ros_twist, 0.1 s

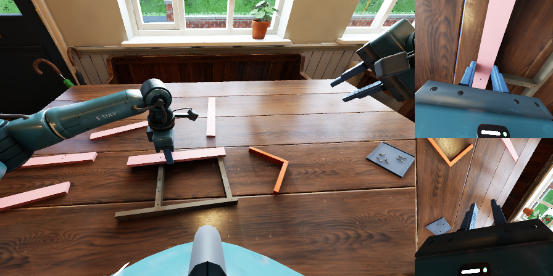R 450 -297 277, 63 12 -76, 56 61 56, 32. L 466 119 44, 1 0 -100, -99 -14 -1, 34. Base. Head 0 42. Camera 113 0 436, 74 0 -67, 0 -100 0

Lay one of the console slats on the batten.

right_twist: {linear: {x: 0.000, y: 0.000, z: 0.000}, angular: {x: 0.00, y: 0.00, z: 0.00}}
right_gripper: {position: 0.032}
left_twist: {linear: {x: 0.000, y: 0.000, z: -0.005}, angular: {x: 0.00, y: 0.00, z: 0.00}}
left_gripper: {position: 0.048}
cmd_vel: {linear: {x: 0.000, y: 0.000}, angular: {z: 0.00}}
head: {pan: 0.00, tilt: 0.00}
